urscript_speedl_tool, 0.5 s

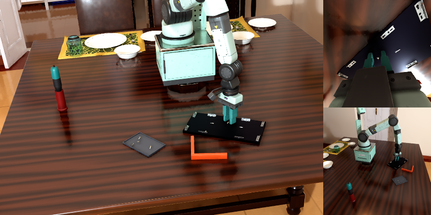R 222 921 1515, 0 100 -1, 61 0 -79, 24. Camera 947, -3 49 87, 100 6 0

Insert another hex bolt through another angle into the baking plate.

speedl(in_tool([-0.003, -0.002, -0.010, 0.02, -0.75, -0.01]), a=5)
rq_move(189)
